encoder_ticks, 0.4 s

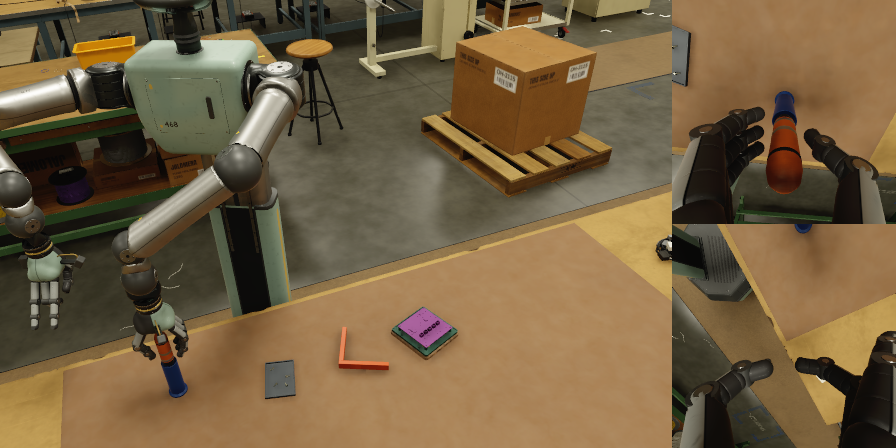R joints 96 46 -108 105 -75 2 141, 507 -250 275, -2 2 -100, 99 13 -1, 22, tips 0 -20 129, 23 101 131, 0 19 131, -23 101 131. L joints 87 2 -119 72 -62 6 -76, 546 0 164, -1 0 -100, 53 -85 -1, 46, tips 0 32 145, 23 -30 147, 0 -31 146, -23 -30 146. Torso joints 883. Base. Camera 1379 599 1190, -79 -15 -59, -15 99 -5
3146,2574,815,3239,1195,2070,3648,22,0,-20,129,23,101,131,0,19,131,-23,101,131,3042,2067,694,2866,1348,2122,1188,46,0,32,145,23,-30,147,0,-31,146,-23,-30,146,883,0,0,2048

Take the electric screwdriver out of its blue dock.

3145,2575,815,3238,1196,2071,3647,22,0,-20,129,23,103,129,0,19,131,-23,103,129,3028,2061,686,2848,1359,2117,1181,47,0,33,144,23,-31,146,0,-31,146,-23,-31,146,883,0,0,2048
